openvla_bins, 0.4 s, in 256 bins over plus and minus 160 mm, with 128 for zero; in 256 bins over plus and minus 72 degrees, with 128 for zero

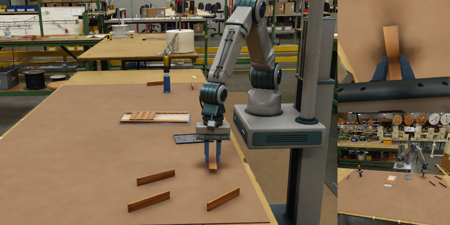R 147 154 1307, 2 96 28, -100 -1 8, 24. Base. Camera 547, -2 -96 -28

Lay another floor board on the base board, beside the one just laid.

113 91 160 128 128 128 47 128 128 128
